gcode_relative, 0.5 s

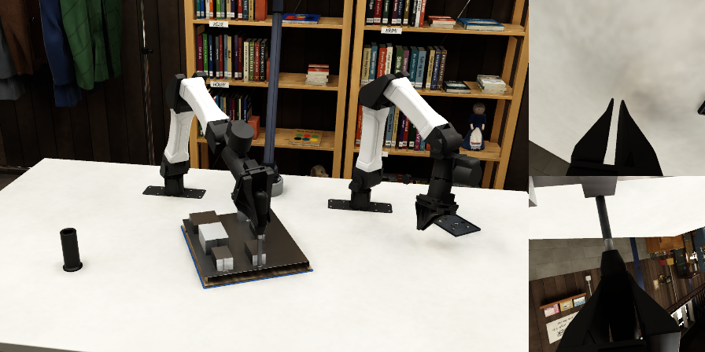R 502 49 159, 71 56 -43, -62 79 0, 33. L 262 460 51, 28 -12 -95, -40 89 -23, 10. Camera 1689 208 791, -91 -12 -40, -14 99 2

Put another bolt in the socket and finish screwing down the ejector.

T1 G91 G1 X0.0 Y0.0 Z0.0 A0.0 B0.0 C0.0 S22.6
T2 G91 G1 X-70.3 Y56.9 Z-3.8 A7.5 B6.9 C-15.7 S10.5
